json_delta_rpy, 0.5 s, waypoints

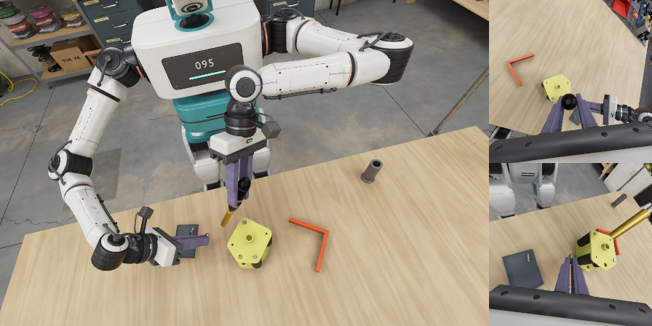R 483 -125 107, -17 61 -77, 65 66 38, 5. L 462 11 297, 43 -23 -87, 51 -73 45, 29. Base. Camera 712 32 799, -56 2 -83, 19 98 -11

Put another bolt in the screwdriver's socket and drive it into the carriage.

{"right": {"position": {"x": 1.0, "y": 36.8, "z": 30.1}, "rotation": {"roll": 11.7, "pitch": 24.2, "yaw": -13.5}, "grip": 0.00}, "left": {"position": {"x": 0.0, "y": 0.2, "z": 0.5}, "rotation": {"roll": 0.3, "pitch": 0.2, "yaw": 0.0}, "grip": 0.15}}
